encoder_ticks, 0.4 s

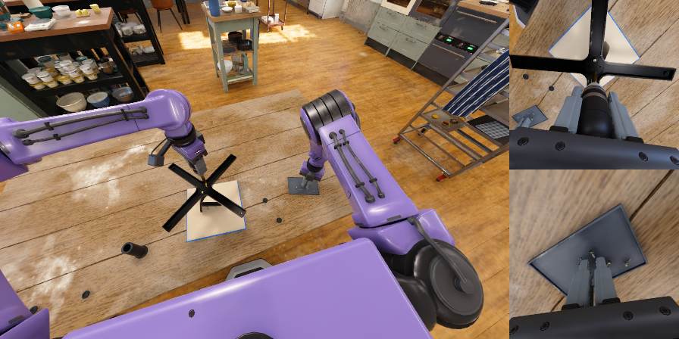R joints 106 -4 -26 92 67 -44 173, 443 -368 27, -11 9 -99, -63 -78 0, 10. L joints 118 30 69 104 -39 -94 41, 460 72 319, 0 0 -100, 82 58 0, 35. Torso joints 809. Base. Camera 119 -19 753, 54 -15 -83, -27 -96 0
3249,2007,1753,3092,2814,1552,4013,10,3393,2389,2834,3234,1603,973,2516,35,809,0,0,2048

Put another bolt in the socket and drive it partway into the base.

3248,2007,1753,3090,2813,1551,4015,10,3385,2391,2837,3234,1596,974,2517,25,809,0,0,2048
